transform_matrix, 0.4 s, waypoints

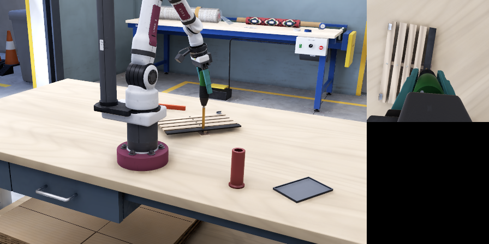R 348 -74 178, 19 -18 -97, -65 -76 1, 37. Camera -1171 -719 600, 85 42 -32, 44 -90 2
matrix: 0.733 -0.654 0.189 0.348 -0.630 -0.757 -0.175 -0.074 0.258 0.009 -0.966 0.178; gripper: 0.037

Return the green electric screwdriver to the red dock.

matrix: 0.733 -0.653 0.192 0.347 -0.631 -0.757 -0.169 -0.073 0.256 0.003 -0.967 0.179; gripper: 0.000
